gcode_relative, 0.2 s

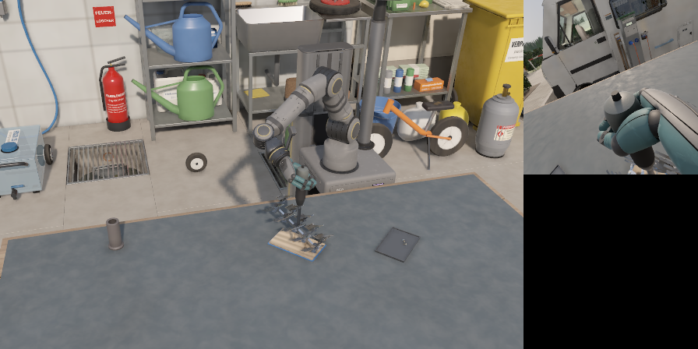R 461 -273 991, 41 80 -44, 86 -50 -12, 0, tips 13 33 103, 18 44 103, 4 39 103. Base. Camera 1722 -810 1843, -82 25 -52, 28 96 1

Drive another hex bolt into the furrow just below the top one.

G91 G1 X-0.1 Y-0.1 Z8.0
M100 (index) -0.3 1.4 0.2
